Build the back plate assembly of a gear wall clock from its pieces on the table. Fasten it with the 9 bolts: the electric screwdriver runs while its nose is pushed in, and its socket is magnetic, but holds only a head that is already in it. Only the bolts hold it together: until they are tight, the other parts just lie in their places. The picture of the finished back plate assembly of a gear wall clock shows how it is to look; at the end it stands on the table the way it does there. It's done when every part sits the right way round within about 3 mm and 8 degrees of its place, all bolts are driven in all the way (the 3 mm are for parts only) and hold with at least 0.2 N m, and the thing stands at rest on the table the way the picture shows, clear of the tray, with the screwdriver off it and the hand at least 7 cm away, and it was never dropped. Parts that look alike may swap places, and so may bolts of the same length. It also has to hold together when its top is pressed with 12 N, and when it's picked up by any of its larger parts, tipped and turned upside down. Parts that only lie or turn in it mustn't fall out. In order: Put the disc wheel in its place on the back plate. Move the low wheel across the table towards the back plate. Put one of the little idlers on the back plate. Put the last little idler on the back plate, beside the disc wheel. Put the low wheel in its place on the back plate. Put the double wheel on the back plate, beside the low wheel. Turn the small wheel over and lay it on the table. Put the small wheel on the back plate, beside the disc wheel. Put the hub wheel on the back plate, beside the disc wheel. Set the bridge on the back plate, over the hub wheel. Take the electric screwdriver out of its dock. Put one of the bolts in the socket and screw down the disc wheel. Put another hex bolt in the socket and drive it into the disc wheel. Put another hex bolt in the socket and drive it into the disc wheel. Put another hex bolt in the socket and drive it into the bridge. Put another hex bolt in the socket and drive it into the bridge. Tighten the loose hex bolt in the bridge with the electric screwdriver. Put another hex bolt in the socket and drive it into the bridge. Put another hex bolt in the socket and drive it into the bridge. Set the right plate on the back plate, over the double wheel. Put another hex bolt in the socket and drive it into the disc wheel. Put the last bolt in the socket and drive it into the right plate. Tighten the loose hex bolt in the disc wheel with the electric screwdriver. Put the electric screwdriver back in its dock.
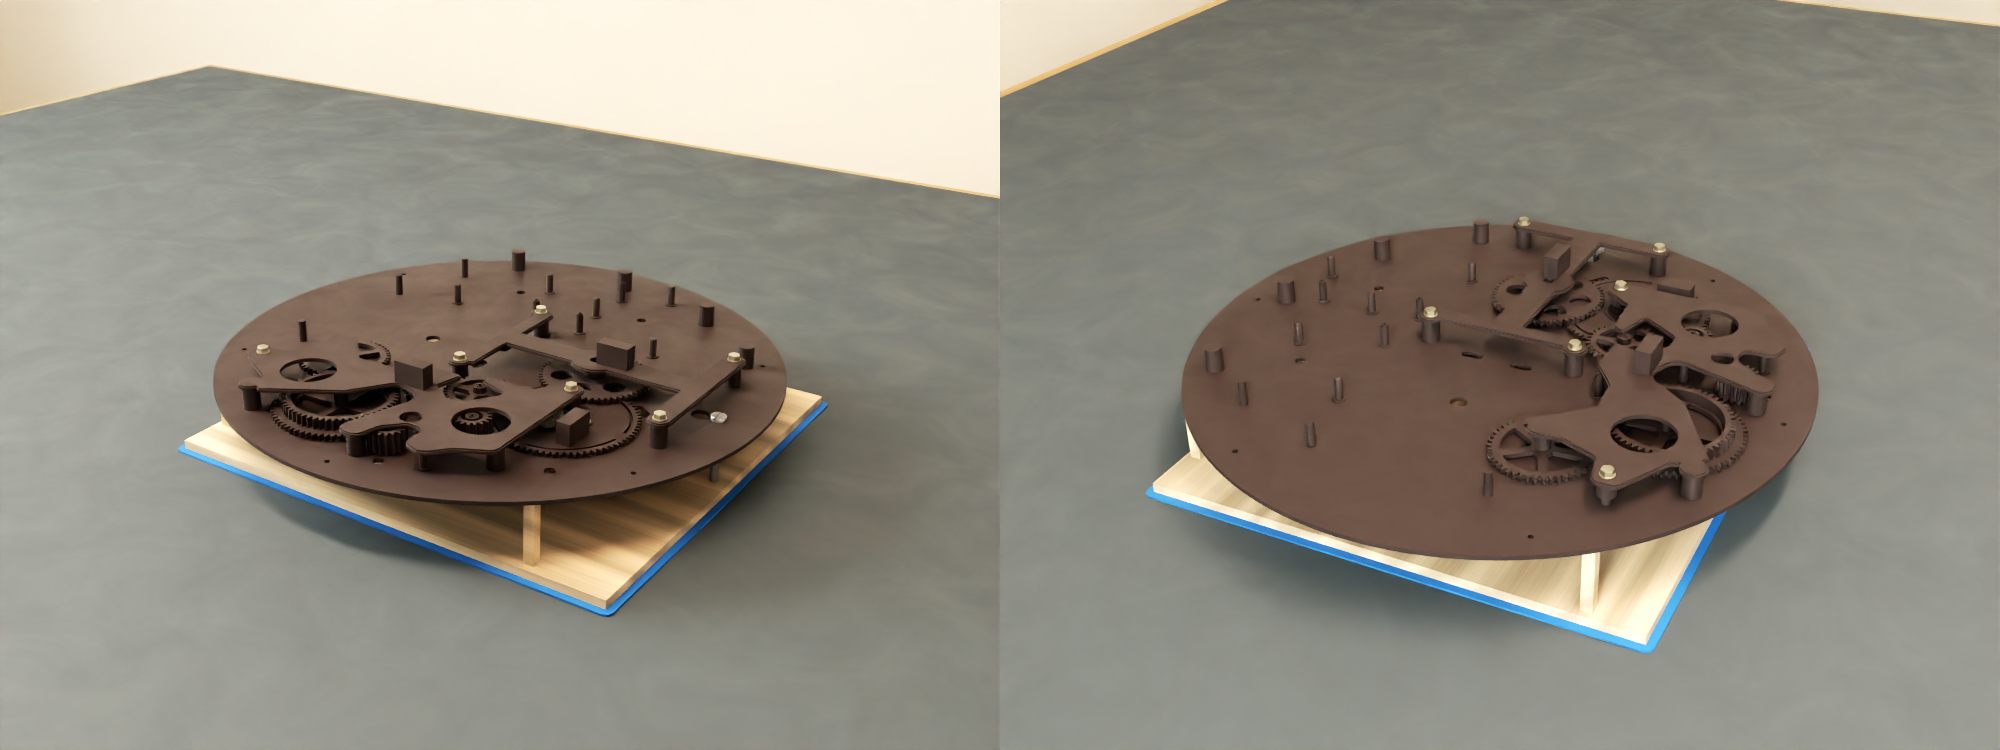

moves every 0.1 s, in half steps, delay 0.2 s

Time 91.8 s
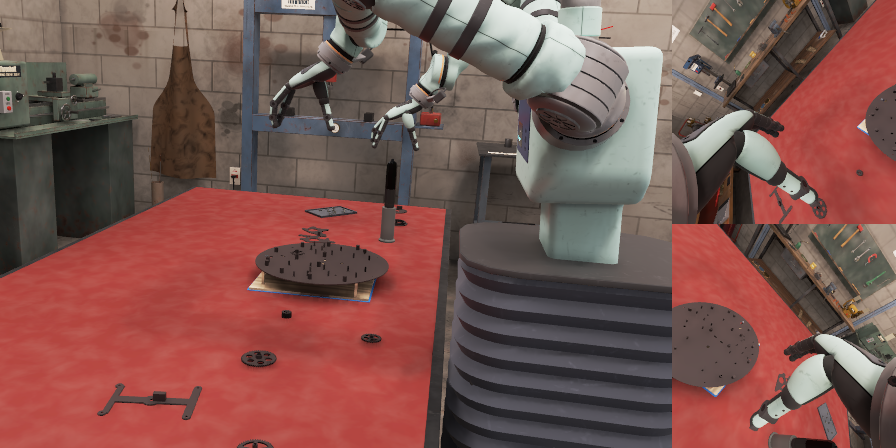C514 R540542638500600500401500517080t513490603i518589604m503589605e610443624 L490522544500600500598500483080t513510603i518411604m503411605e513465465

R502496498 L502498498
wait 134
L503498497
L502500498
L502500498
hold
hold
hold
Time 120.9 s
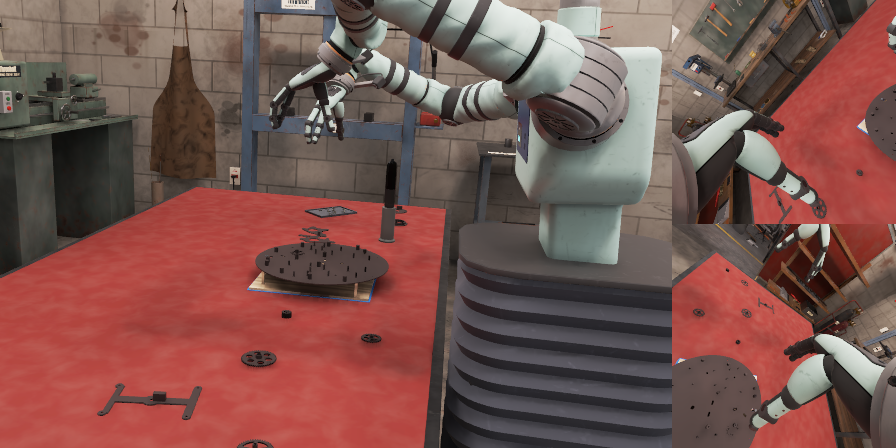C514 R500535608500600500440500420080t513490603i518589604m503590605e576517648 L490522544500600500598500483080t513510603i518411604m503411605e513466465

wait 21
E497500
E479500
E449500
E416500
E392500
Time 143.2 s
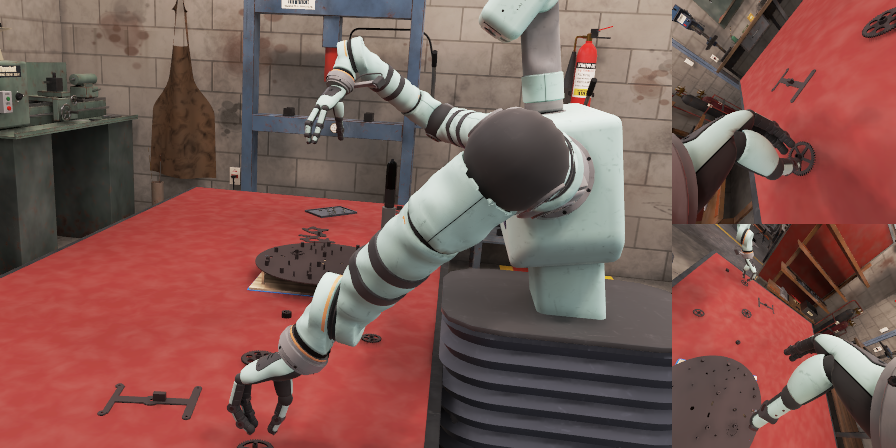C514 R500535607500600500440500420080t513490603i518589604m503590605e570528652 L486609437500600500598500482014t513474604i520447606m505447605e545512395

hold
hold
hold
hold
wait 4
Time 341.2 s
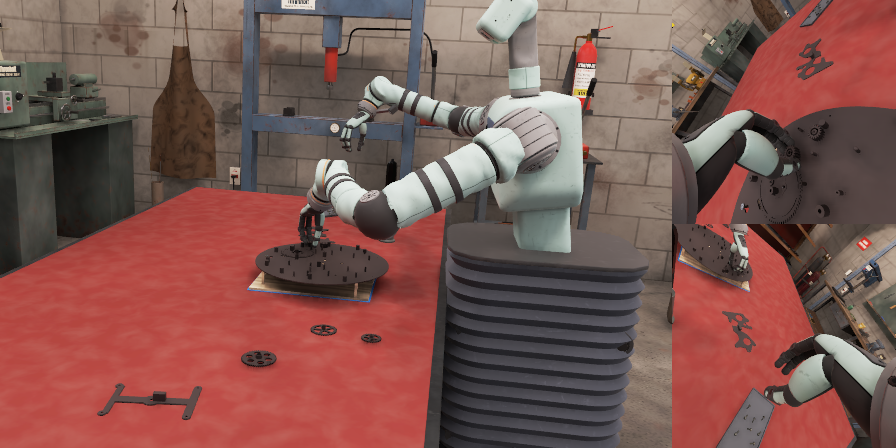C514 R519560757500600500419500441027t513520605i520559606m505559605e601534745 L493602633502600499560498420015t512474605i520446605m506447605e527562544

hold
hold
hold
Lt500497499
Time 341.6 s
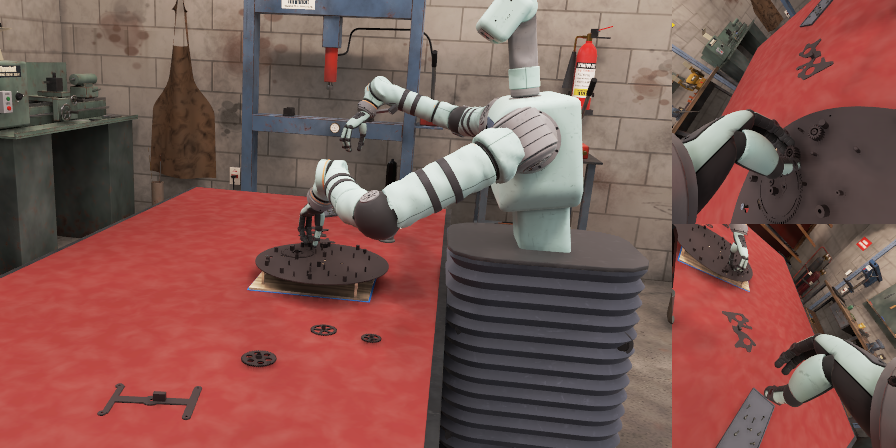C514 R519560757500600500419500441027t513520605i520559606m505559605e601534745 L493602633502600499560498420015t513474605i520446605m506447605e527562544

hold
hold
hold
hold
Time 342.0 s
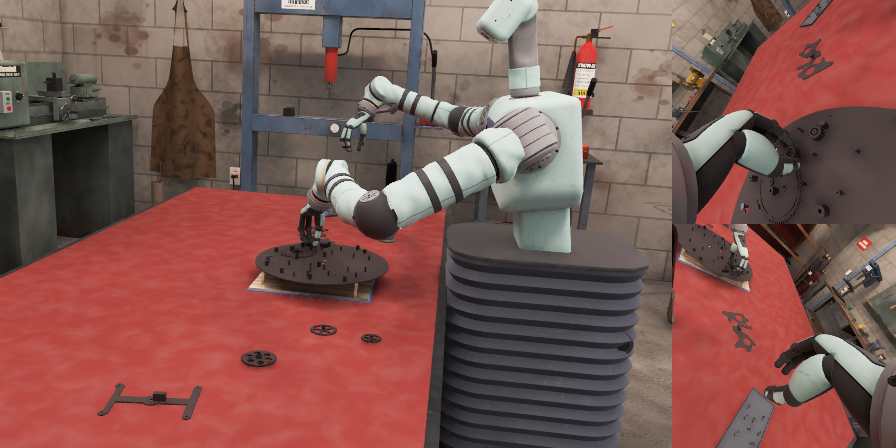C514 R519560757500600500419500441027t513520605i520559606m505559605e601534745 L493602633502600499560498420015t513474605i520446605m506447605e527562544

hold
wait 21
L502498498
L502500500502498500500
L502502500
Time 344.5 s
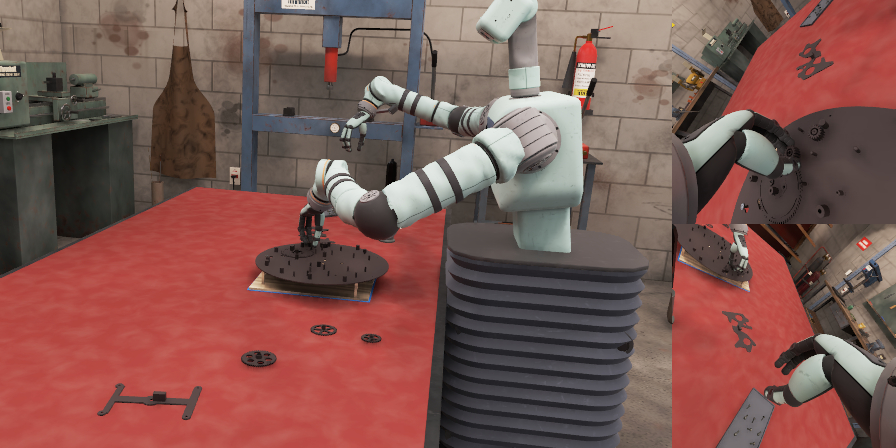C514 R519560757500600500419500441027t513520605i520559606m505559605e601534745 L493602633502600499560498420015t513474605i520446605m506447605e527562544

L502504500
L502504500500498500500
L500502500500492500500
L500500500500486502500
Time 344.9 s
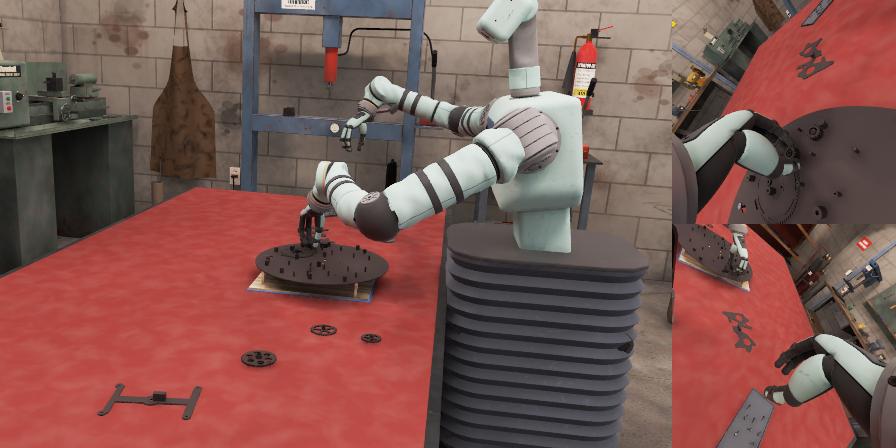C514 R519560757500600500419500441027t513520605i520559606m505559605e601534745 L493604633502600499561498421015t512475605i520447605m506447605e527563544

L502500500500482502500
L502500500500486500500
L500500500500504500500
L500500500500518500500
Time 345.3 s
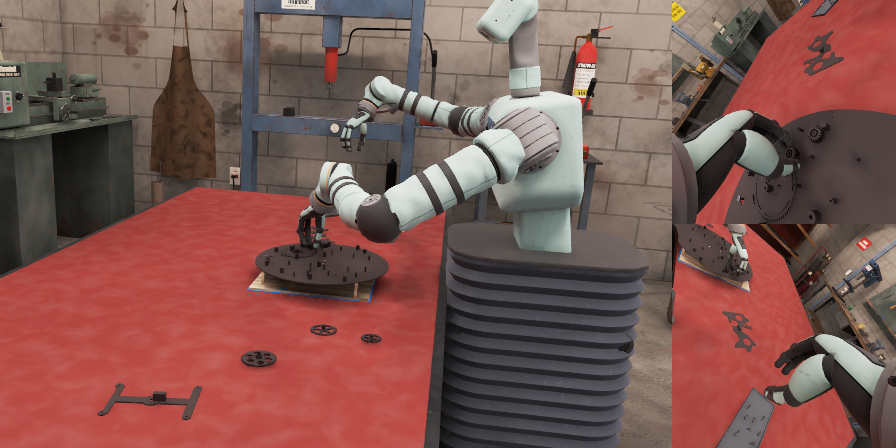C514 R519560757500600500419500441027t513520605i520559606m505559605e601534745 L493604633502600500569499428015t512475605i520447605m506448605e528564545

L500500500500526500500
L500500500500528500500m500499501
L500500500500524498500
L502500500500514498500
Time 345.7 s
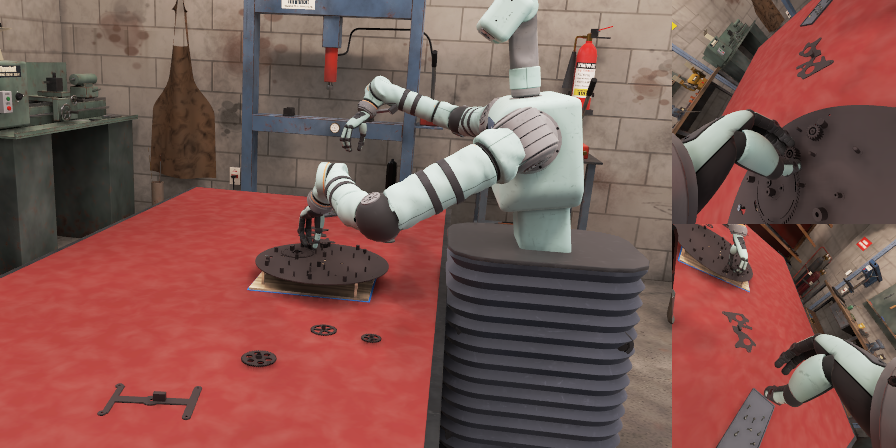C514 R519560757500600500419500441027t513520605i520559606m505559605e601534745 L492604633501600499556499417015t512476605i520447605m505449604e527563544

L502502500500496500500
L502502498500480500500
L502502498500478500500
L500502498500484500500
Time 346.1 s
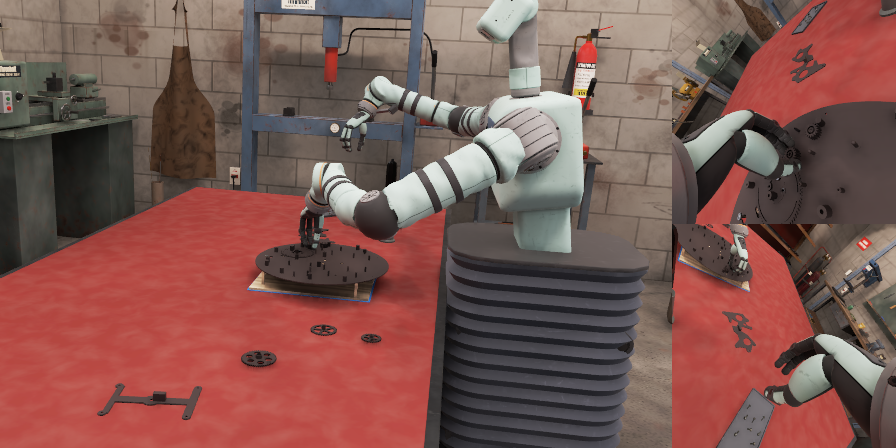C514 R519560757500600500419500441027t513520605i520559606m505559605e601534745 L493604633502600499557499418016t512476605i520447605m506448605e527563544

L500502498498494498500
L500502498500502498500
L500502498500504500500
hold
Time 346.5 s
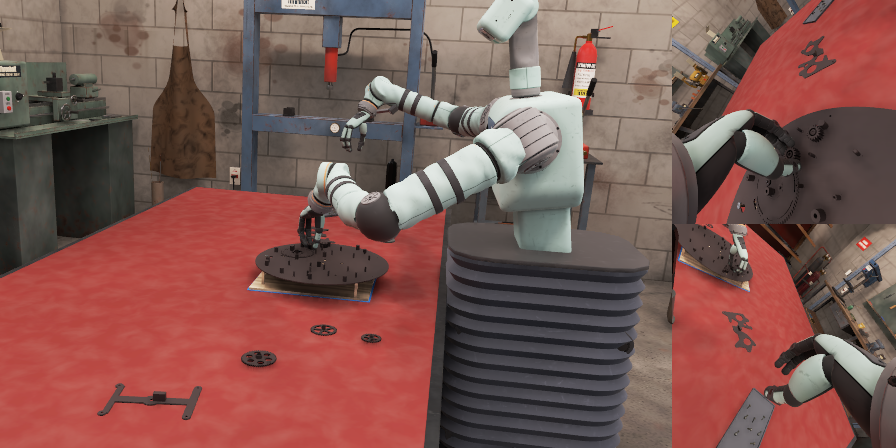C514 R519560757500600500419500441027t513520605i520559606m505559605e600534745 L492604633502600500561499421016t512476605i520447605m506448605e527563544

hold
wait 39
L500498500500492498500
L500496500500486498500
L502496500500494500500
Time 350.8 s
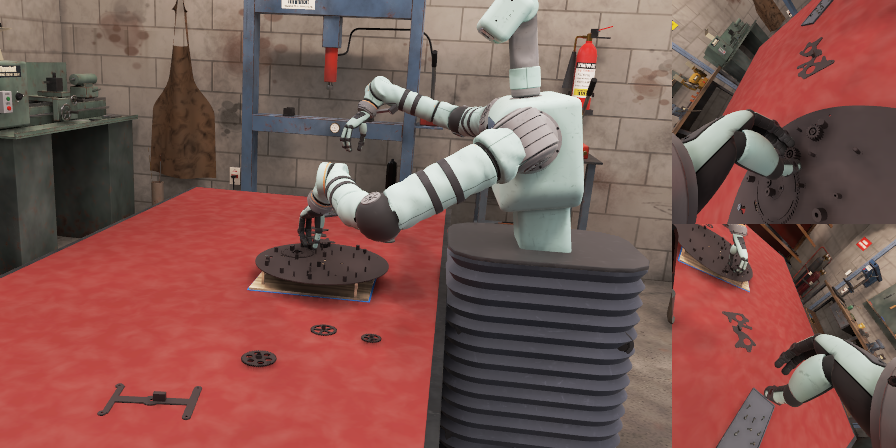C514 R519560757500600500419500441027t513520605i520559606m505559605e600534745 L492604633501600500561499421016t512476605i520447605m506448605e527563544

L502498500500506500500
L502500500500514500500
L502500500500518500500
L500500500500504500500
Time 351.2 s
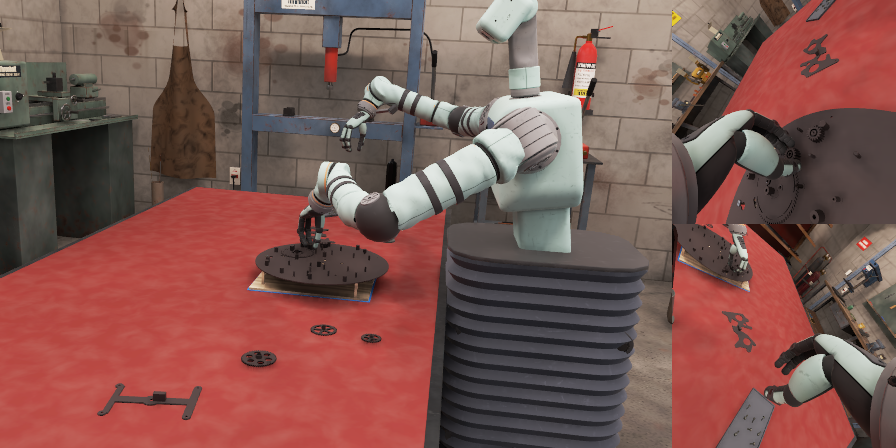C514 R519560757500600500419500441027t513520605i520559606m505559605e601534745 L492604633502600499562498422016t512476605i520447605m505448605e527563544

L500500500500486500500
L502500500500476500500m500499500
L502500500500472498500
L500500500500474498500
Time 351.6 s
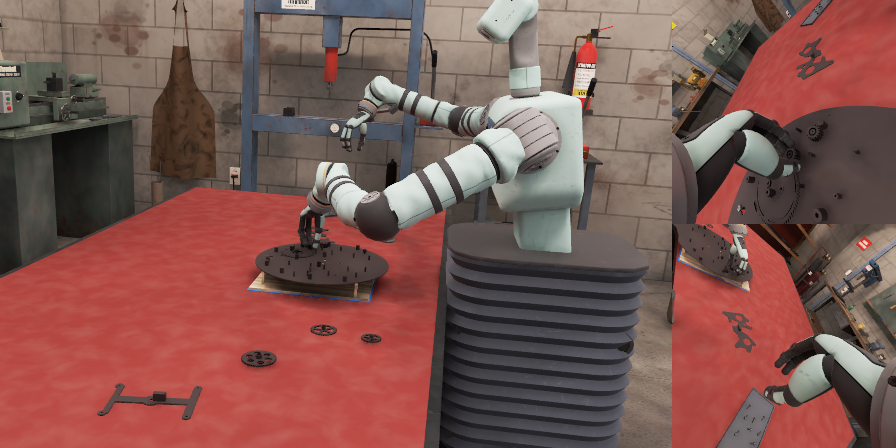C514 R519560757500600500419500441027t513520605i520559606m505559605e601534745 L493604633501600499564499423016t512476605i520447605m506448605e528564545

L498500498500480500500
L498500498500496500500
L500500500500516500500
L500500500500524500500
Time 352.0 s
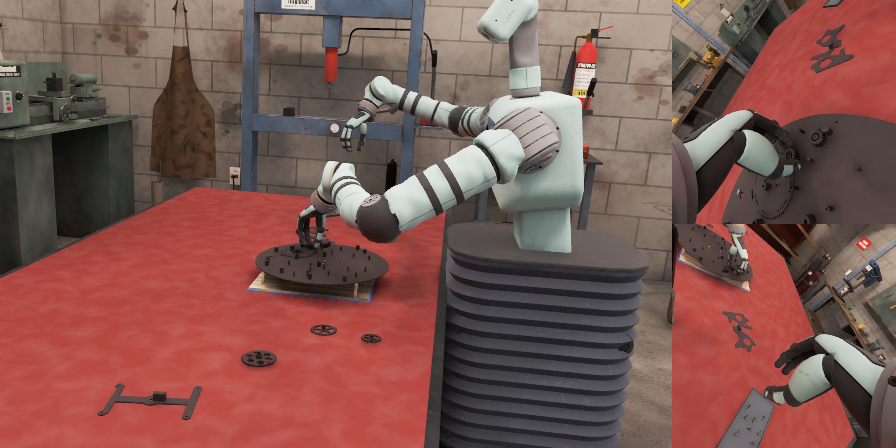C514 R519560757500600500419500441027t513520605i520559606m505559605e601534745 L492604634502600500575498434016t512476605i520447605m505448605e528565546

L502500500500520500500
hold
L502500502500500500500
L502500502500496498500
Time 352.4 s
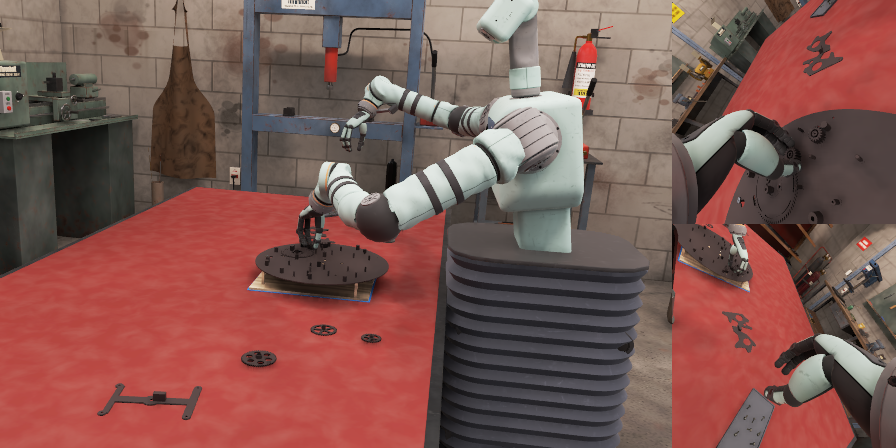C514 R519560757500600500419500441027t513520605i520559606m505559605e600534745 L492604633502600499565498424016t513477605i520447605m505449604e527564545

hold
L502500500
L502500500500500500500
hold
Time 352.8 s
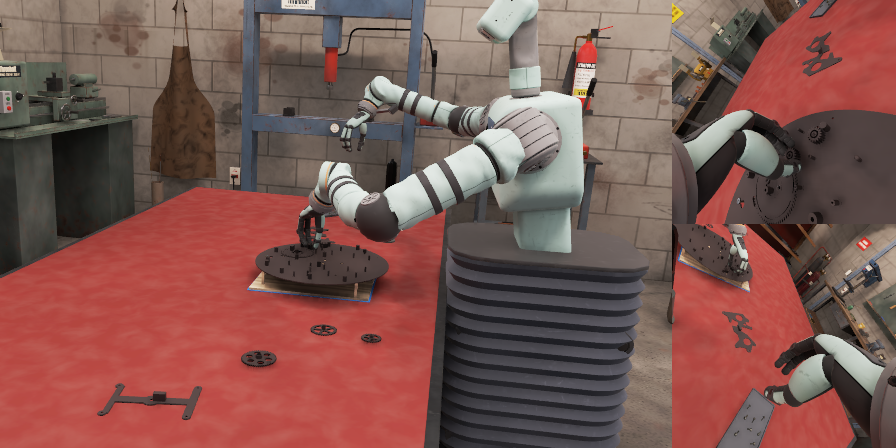C514 R519560757500600500419500441027t513520605i520559606m505559605e601534745 L492604634502600499567498425016t512477605i520447605m505449604e527564545

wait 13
Lt501495499
hold
hold
hold
hold
hold
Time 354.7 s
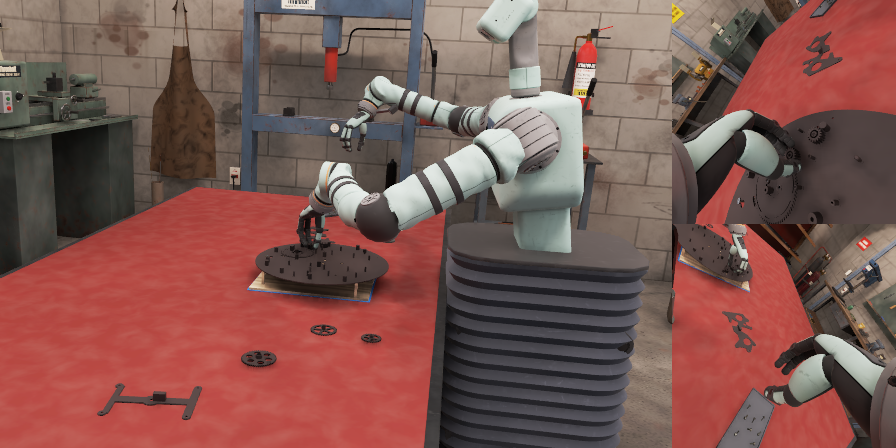C514 R519560757500600500419500441027t513520605i520559606m505559605e601534745 L492604634502600499567498425016t512477605i520447605m505449604e528564545

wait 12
L502498500500502500500
L502496502500510500500
L500492502500516498500
L500494500500506500500
L500496500500492500500
L502498500500484500500
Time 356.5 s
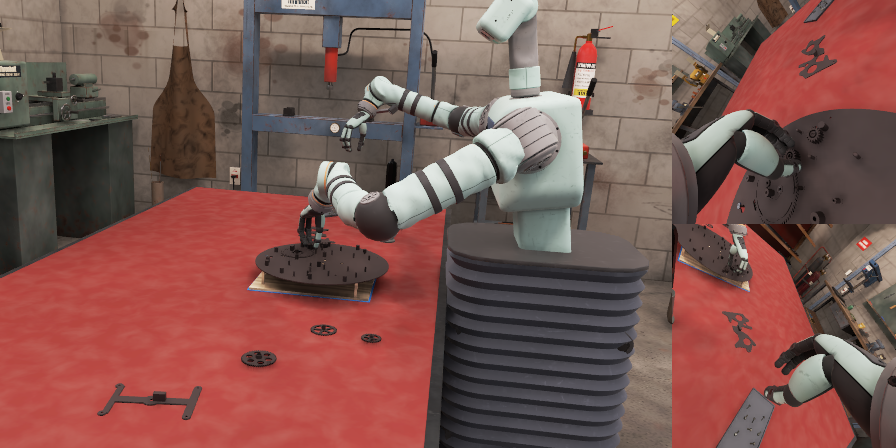C514 R519560757500600500419500441027t513520605i520559606m505559605e601534745 L493603634502600499561498421017t513477605i520447605m505448605e527563545

L500498498502484500500t500494499
L502496498500506500500
hold
hold
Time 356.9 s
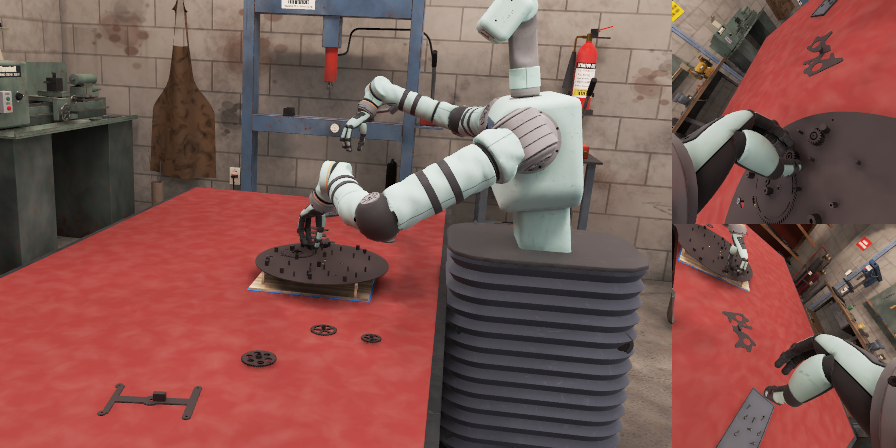C514 R519560757500600500419500442027t513520605i520559606m505559605e601534745 L493604634502600499568498426017t513477605i520447605m505448605e527563545

hold
hold
hold
hold
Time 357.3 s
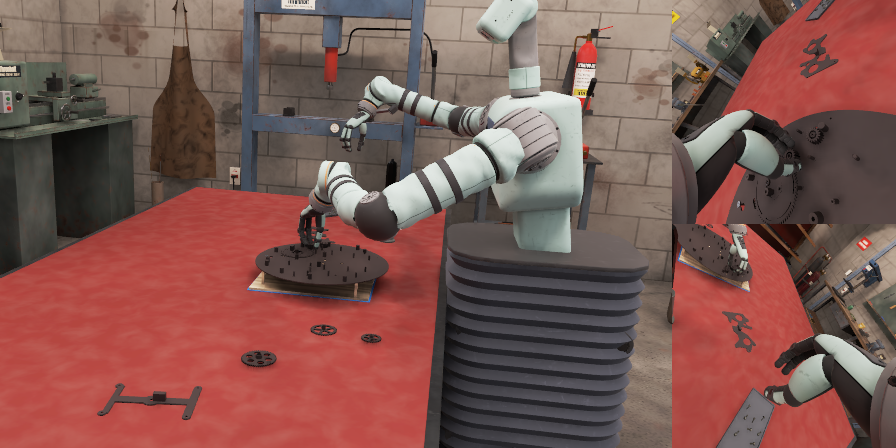C514 R519560757500600500419500441027t513520605i520559606m505559605e601534745 L493603634502600499564498423016t513476605i520447605m505448605e527563545

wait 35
L500496498500496500500
L500498498500486500500
L500498498500484500500
L500498498500496500500
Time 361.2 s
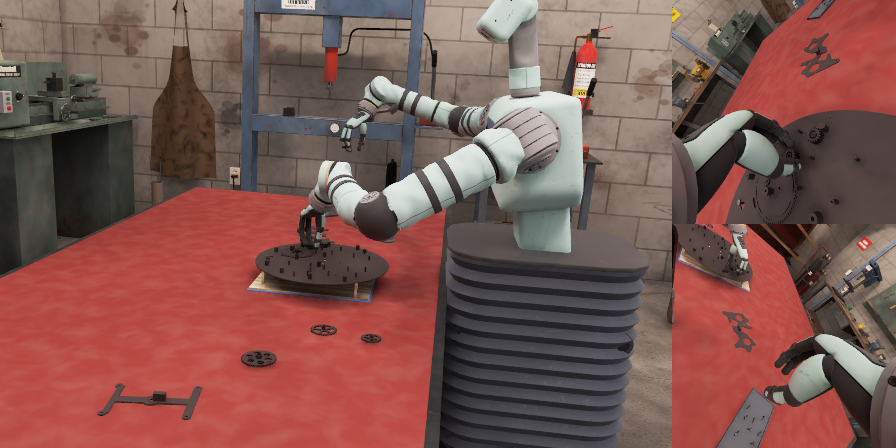C514 R519560757500600500419500441027t513520605i520559606m505559605e601534745 L493604634502600499568498427016t513476605i520447605m505448605e527563545

L500498500500510502500
L502498500500516500500
L502500500502512500500
L500500500502496500500
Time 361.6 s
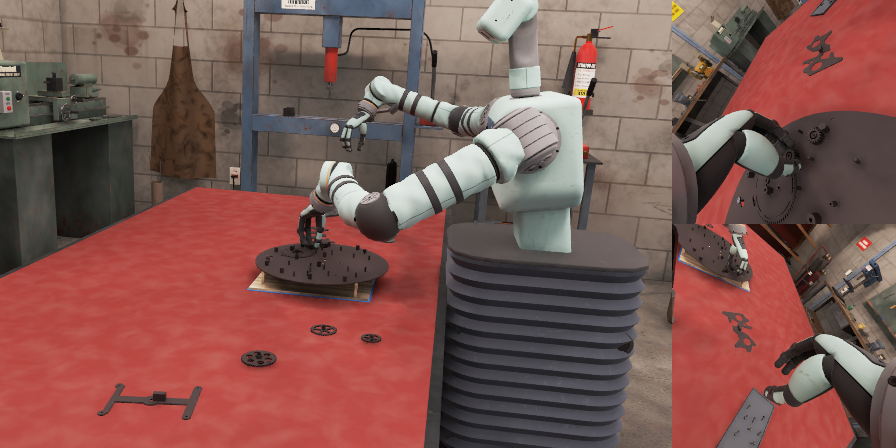C514 R519560757500600500419500441027t513520605i520559606m505559605e601534745 L493604634502600499565498424016t513476605i520447605m505448605e527563545

L500498500500480500500
L498498500500474500500
L498498500500474500500
L500498500500476500500
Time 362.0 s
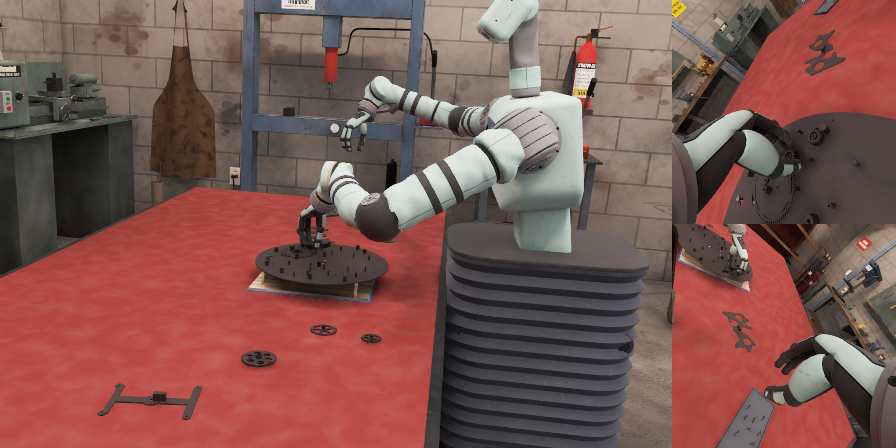C514 R519560757500600500419500441027t513520605i520559606m505559605e601534745 L493604634502600500573498431016t513477605i520447605m505448605e528564546

hold
L500498498500506500500
L499498496500520500500
L499500496500524500500
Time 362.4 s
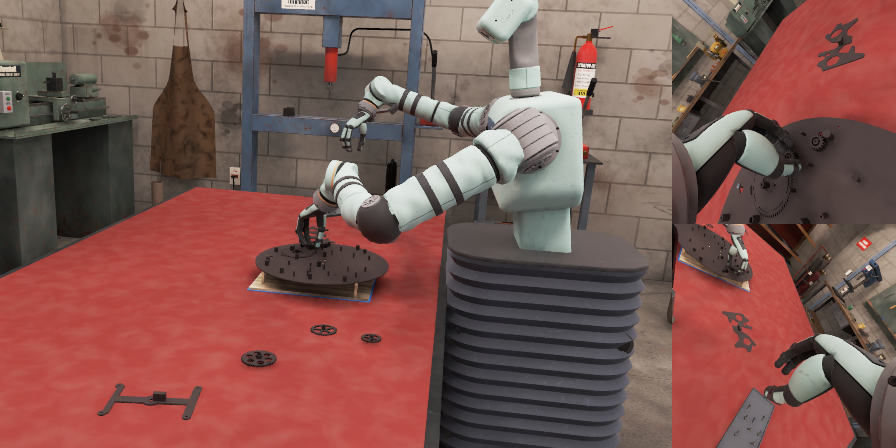C514 R519560757500600500419500441027t513520605i520559606m505559605e601534745 L493604634502600500578498437017t513477605i520447605m505448605e528565547

L502500498500516500500
L500500500500504500500
L500498500500496500500
hold
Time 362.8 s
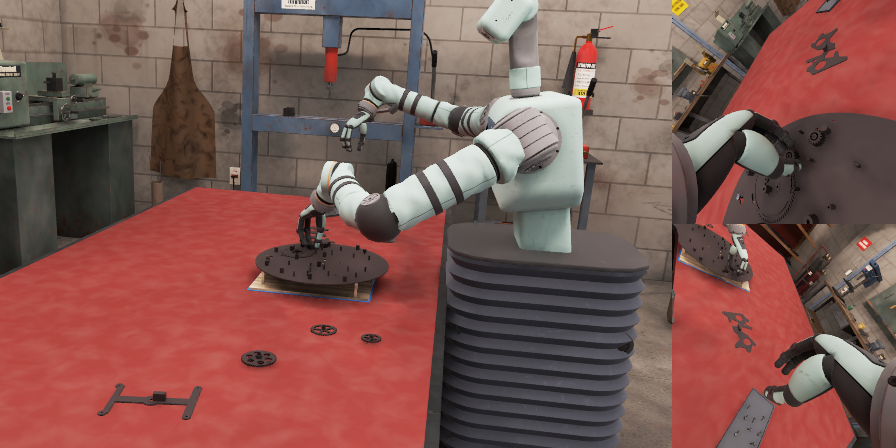C514 R519560757500600500419500441027t513520605i520559606m505559605e601534745 L493604634502600500570498429016t513477605i520447605m505449604e528564546

hold
hold
hold
hold
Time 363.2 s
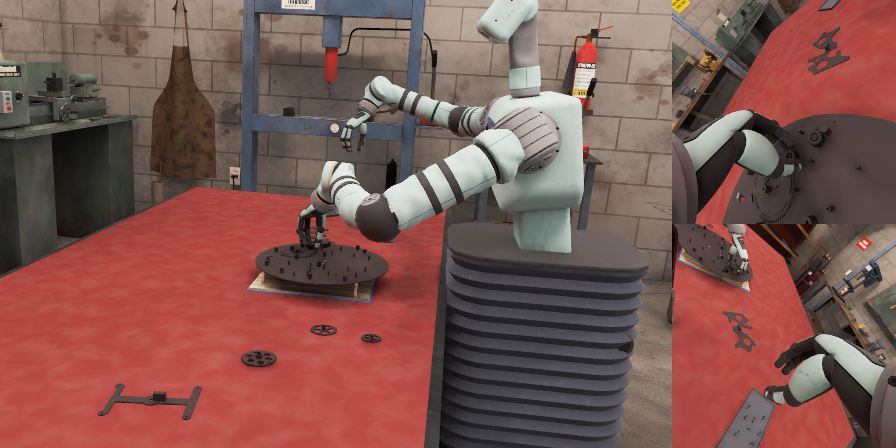C514 R519560757500600500419500441027t513520605i520559606m505559605e601534745 L493604634502600499572498430016t513477605i520447605m505449605e528564546

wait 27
Lt500495499
Lt500498499
Lt500501500
Lt500501500i500499500m500499500
Lt500502500i500498500m500497500
Lt500502500i500497500m500496500
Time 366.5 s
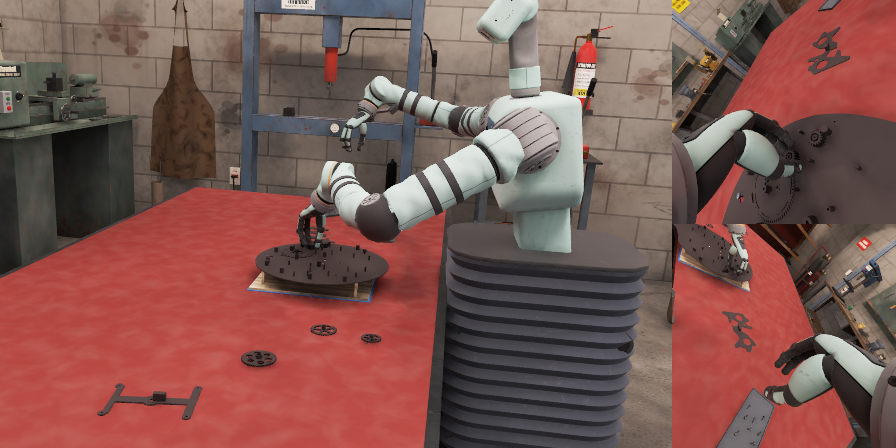C514 R519560757500600500419500441027t513520605i520559606m505559605e601534745 L493604634502600499572498430018t513478605i520447605m505449604e528564546

Lt500503500i500496500m500495501
Lt500502500i500499500m500494501
Lm500494501
Lm500493502
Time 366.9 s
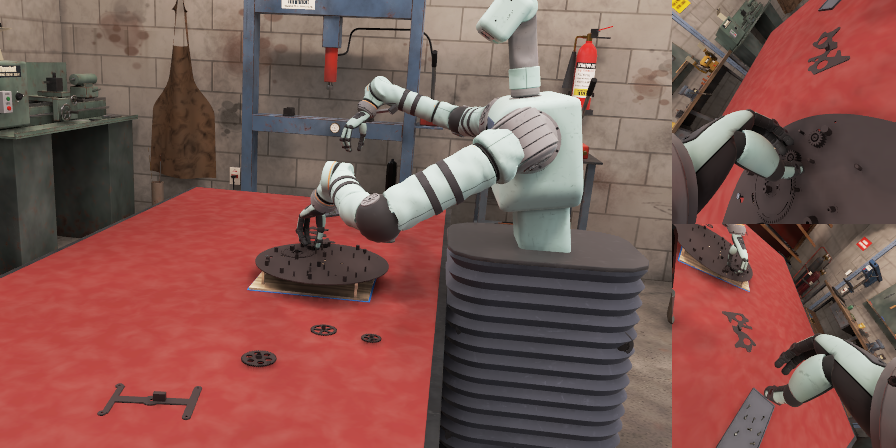C514 R519560757500600500419500441027t513520605i520559606m505559605e601534745 L493604634502600500572498430023t513481605i520444605m505447603e528564546

hold
Lm501493502
L500494498
L500488498m501493502
L500482500m500494502
L502476500
L504472497m500501500
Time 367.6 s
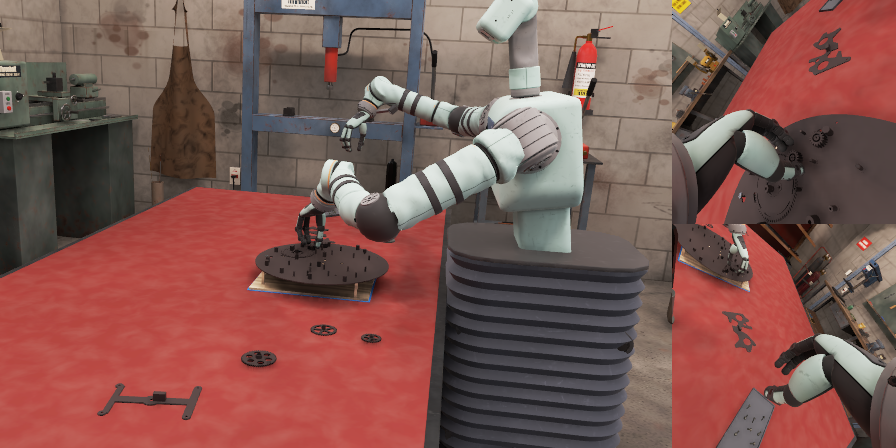C514 R519560757500600500419500441027t513520605i520559606m505559605e601534745 L492602634502600499572498430026t513481605i520444605m506441605e527563546

L503478495t500499499i500499500m500503499
Lt500498499
L502496498i500499501m500502500
hold
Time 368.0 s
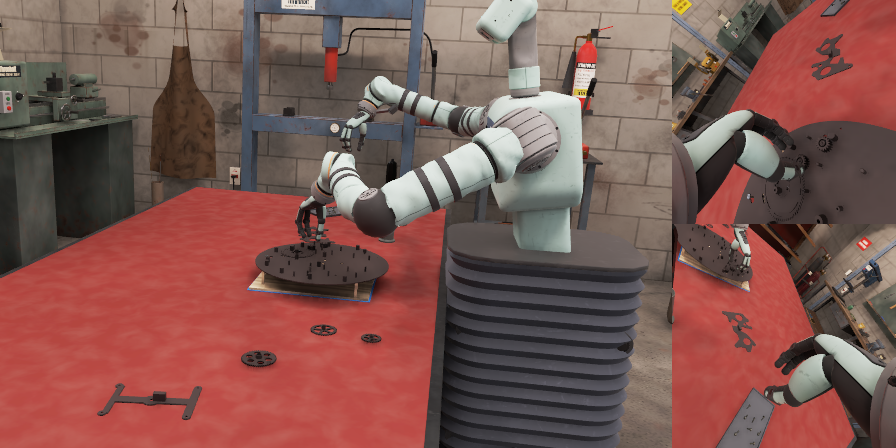C514 R519560757500600500419500441027t513520605i520559606m505559605e601534745 L493598634502600499572498430026t513481605i520444605m506441605e526562546

hold
hold
hold
hold
hold
Li500499500
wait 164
L499490492t499505500i500495500m500494500
L495478481500502500500t499511500i500489500m500489500
L490476461500506500500m500490500
L485484438500510500500t500507500
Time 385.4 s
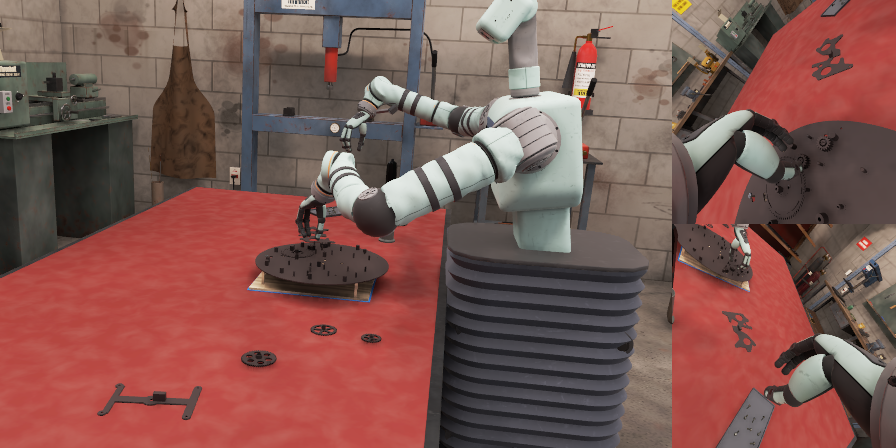C514 R519560757500600500419500441027t513520605i520559606m505559605e601534745 L492597633502600499571498430030t513482604i520439606m506439606e526560544

L482492418500514500500
L480494406500516500500
L481496402500518500500
L481500402500518500500
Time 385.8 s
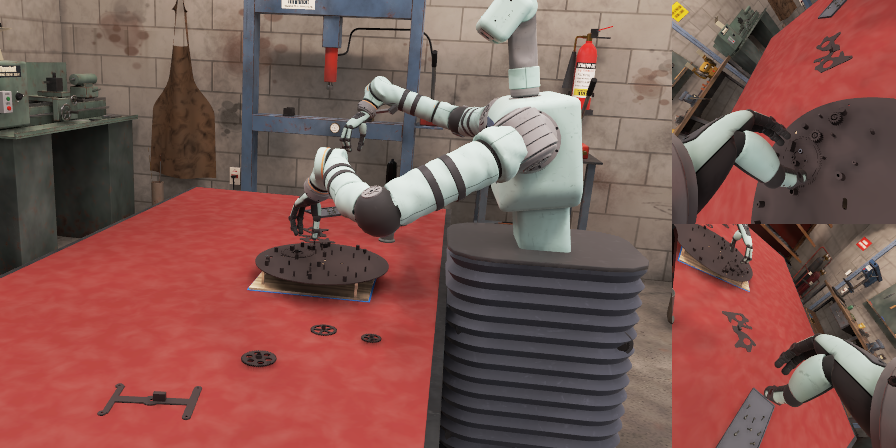C514 R519560757500600500419500441027t513520605i520559606m505559605e601534745 L488594618502600499565498424046t512490604i520431606m506431606e528558529

L481500402500516500500
L479496400500516500500
L491494400500518500500
L514496401500518500500
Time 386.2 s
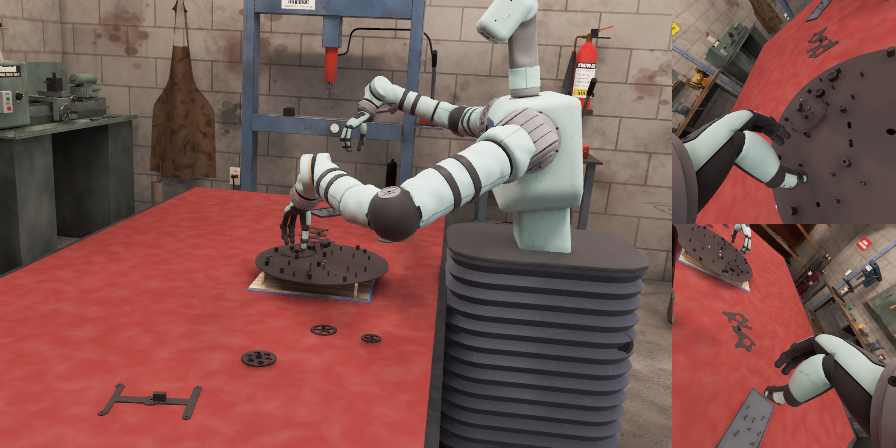C514 R519560757500600500419500441027t513520605i520559606m505559605e601534745 L484594597501600499554499416046t512490604i520431606m506431606e535554513

L537496406500518500500
L552498414500518500500
L561498418500518500500
L563496420500518498500
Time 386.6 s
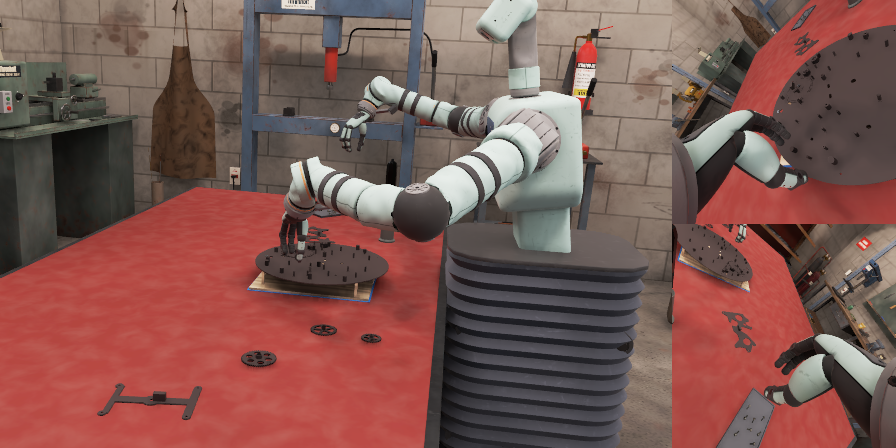C514 R519560757500600500419500441027t513520605i520559606m505559605e601534745 L488594576500600499542499409046t512490604i520431606m506431606e546549498

L563498420500518498500
L565500418500518498500
L565502418500518498500
L563502420500518498500
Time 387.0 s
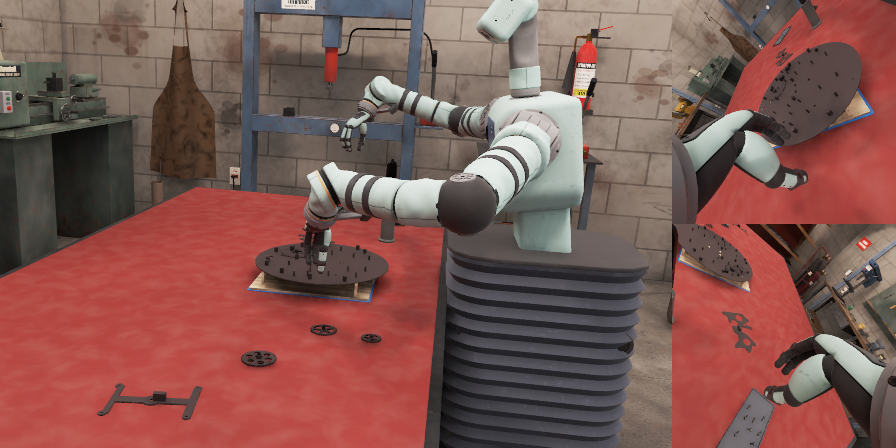C514 R519560757500600500419500441027t513520605i520559606m505559605e601534745 L501594558499600500530500405046t512490604i520431606m506431606e562540485

L561500422500516498500
L562498424500516498500e556446482
L558502429500518498500
L557510435500516498500
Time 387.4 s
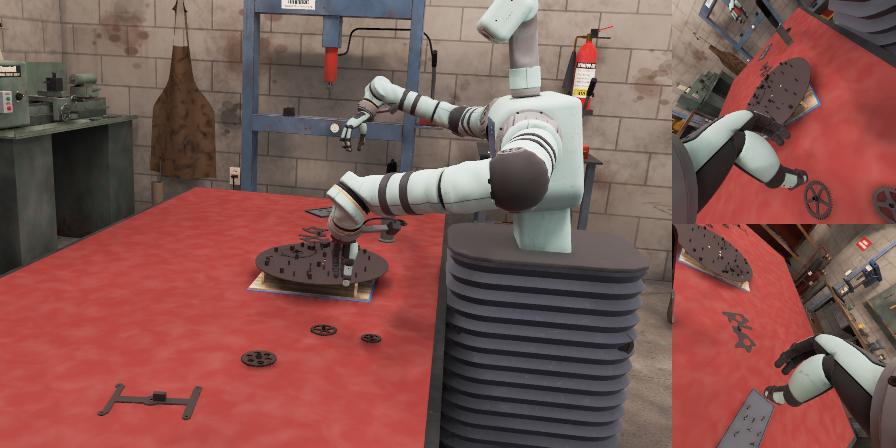C514 R519560757500600500419500441027t513520605i520559606m505559605e600534745 L515594540499600500517500402046t512490604i520431606m506431606e576527479

L547526449500514498500
L530542467500512498500
L515548482498510500500
L507544491498508500500
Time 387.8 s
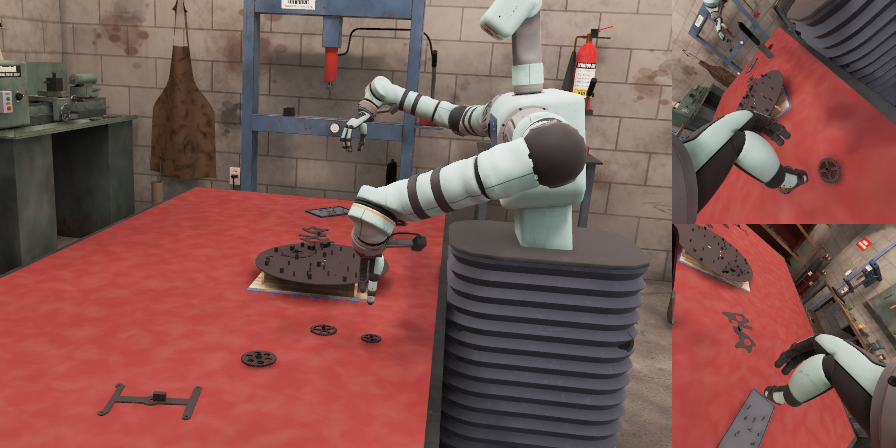C514 R519560757500600500419500441027t513520605i520559606m505559605e600533745 L525598528499600500506500400046t512490604i520431606m506431606e583524477

L506536497
L506528499
L504518499
L502506500500500500500
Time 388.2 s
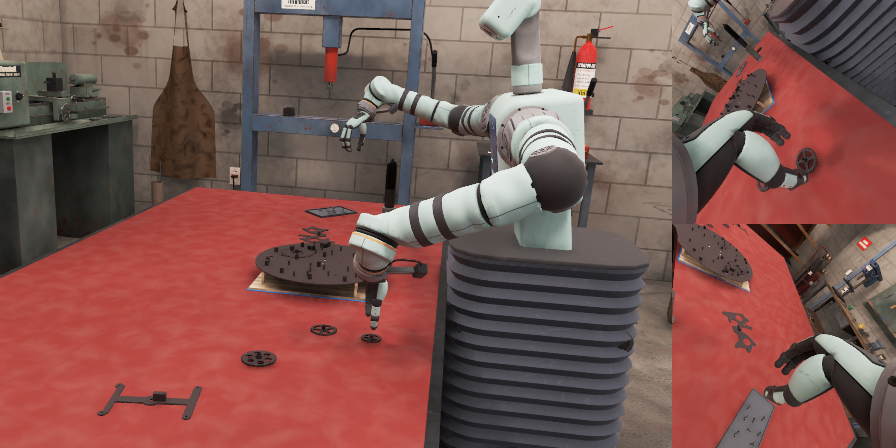C514 R519560757500600500419500441027t513520605i520559606m505559605e600533745 L526608527500600500501500400046t512490604i520431606m506431606e583532478

hold
L502498500
hold
hold
hold
